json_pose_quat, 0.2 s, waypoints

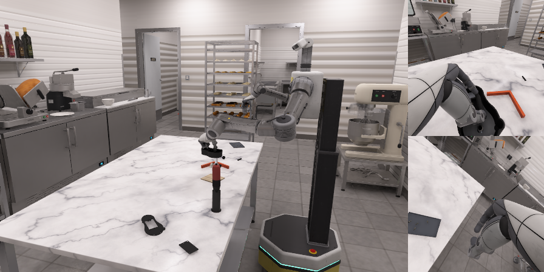R 484 -541 1029, 0 0 -100, 100 7 0, 3, tips 17 36 122, 18 65 124, 7 47 80, -11 43 71. L 556 375 951, -13 -55 -82, -94 34 -8, 25, tips 14 -21 134, 16 -76 135, 7 -48 72, -11 -45 64. Base. Camera 139 1915 1424, 28 -93 -24, -96 -29 0
{"right": {"position": [0.484, -0.541, 1.029], "rotation": [0.000, 0.683, 0.731, 0.001], "gripper": 0.003, "thumb": [0.017, 0.036, 0.122], "index": [0.018, 0.065, 0.124], "middle": [0.007, 0.047, 0.080], "ring": [-0.011, 0.043, 0.071]}, "left": {"position": [0.556, 0.375, 0.951], "rotation": [0.221, 0.539, -0.788, 0.200], "gripper": 0.025, "thumb": [0.014, -0.021, 0.134], "index": [0.016, -0.076, 0.135], "middle": [0.007, -0.048, 0.072], "ring": [-0.011, -0.045, 0.064]}, "base": [0.000, 0.000, 0.000]}

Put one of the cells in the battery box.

{"right": {"middle": [0.007, 0.047, 0.079]}, "left": {"position": [0.555, 0.375, 0.948], "rotation": [0.222, 0.540, -0.788, 0.198], "gripper": 0.010, "thumb": [0.012, -0.027, 0.133], "index": [0.017, -0.071, 0.134]}}
